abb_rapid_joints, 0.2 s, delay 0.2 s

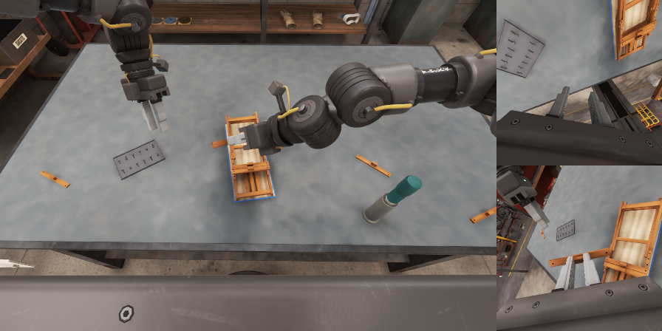R joints 86 27 -99 125 -33 -30 -41, 468 27 205, 32 70 -63, 59 -67 -45, 17. L joints 109 16 -137 76 -66 56 -69, 520 230 195, -48 -13 -87, -42 -83 36, 36. Torso joints 724. Base. Head 0 58. Camera 119 -2 645, 53 0 -85, 0 -100 0
T_ROB_R: MoveAbsJ [86.1,27.4,-99.3,124.9,-33.2,-30.2,-41.1], vmax, fine, tool0;
T_ROB_R: g_MoveTo 16.9;
T_ROB_L: MoveAbsJ [109.5,16.2,-136.9,75.8,-65.6,56.0,-68.5], vmax, fine, tool0;
T_ROB_L: g_MoveTo 36.4;
Set_torso [723.6];
Set_base [0.0,0.0,0.0];
Set_head [-0.1,58.0];

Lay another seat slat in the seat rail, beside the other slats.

T_ROB_R: MoveAbsJ [93.4,14.9,-105.7,107.9,-52.5,-12.2,-19.4], vmax, fine, tool0;
T_ROB_R: g_MoveTo 10.0;
T_ROB_L: MoveAbsJ [108.9,30.4,-135.2,83.4,-66.9,40.2,-72.4], vmax, fine, tool0;
Set_torso [725.0];
